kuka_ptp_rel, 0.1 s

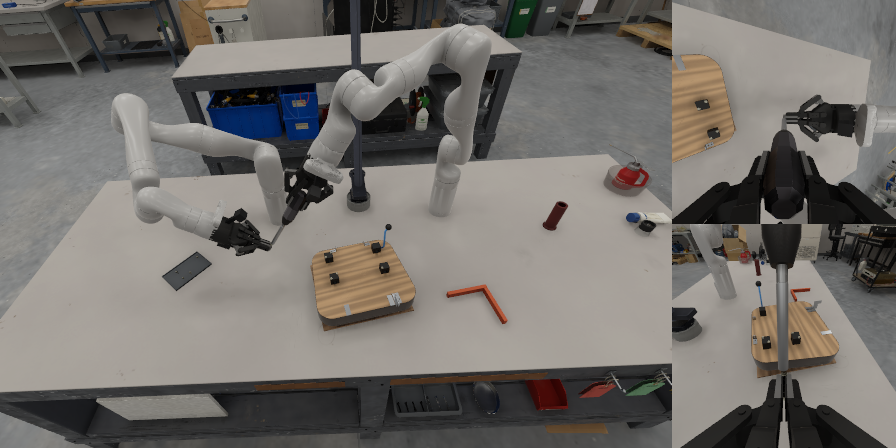R joints -77 59 -74 109 0 60 98, 402 -311 219, 0 83 -56, 100 0 -1, 2. L joints 33 27 -24 69 -9 61 -49, 400 -186 381, 2 -52 -86, 0 -86 52, 30. Camera 1043 -77 929, -71 -2 -71, 2 100 -5

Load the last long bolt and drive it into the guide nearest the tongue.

R: PTP_REL {A1 0.08, A2 -0.21, A3 -0.18, A4 -0.04, A5 -0.19, A6 0.03, A7 -0.16}
R: GRIP(0.4)
L: GRIP(19.6)
